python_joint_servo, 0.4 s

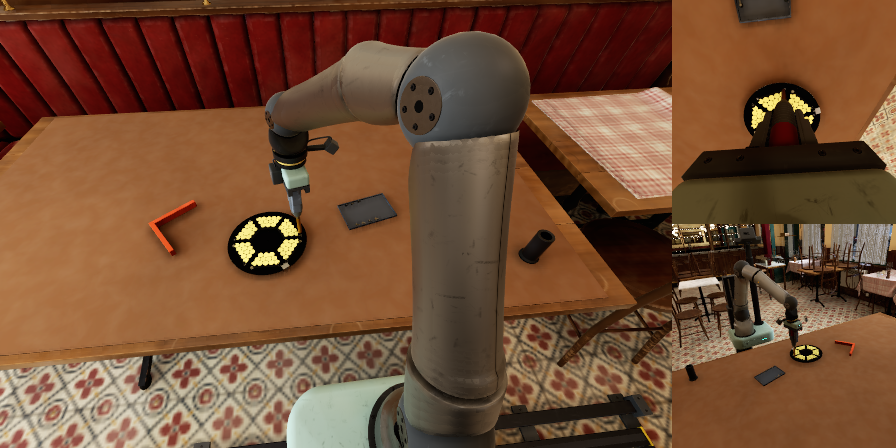R joints 2 25 28 101 -11 57 -74, 512 181 138, -1 5 -100, -97 -24 0, 30. Torso joints 405. Base. Camera 9 141 652, 63 -7 -77, -12 -99 0
arm.servo_j([0.029, 0.442, 0.481, 1.756, -0.184, 0.988, -1.299])
arm.gripper.move(0.030)
torso.move(0.405)
base.move(0.000, 0.000, 0.000)

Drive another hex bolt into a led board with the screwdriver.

arm.servo_j([0.024, 0.454, 0.477, 1.770, -0.191, 0.965, -1.292])
arm.gripper.move(0.000)
